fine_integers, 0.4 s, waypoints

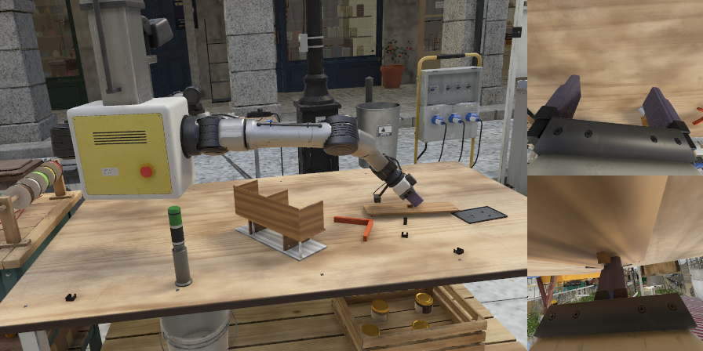R 288 -880 38, -3 -68 -73, 100 -4 -1, 0. L 443 -64 252, 0 0 -100, 0 -100 0, 94. Base. Camera -1219 -574 629, 94 15 -30, 13 -99 -6
28778,-87961,3800,18246,17550,-7247,0,44300,-6393,25235,31399,-57,11,9400,0,0,0

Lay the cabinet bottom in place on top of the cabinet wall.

28710,-87785,5380,17931,17532,-7264,3000,44288,-6291,25218,31406,-55,13,9400,-6,-4,-7
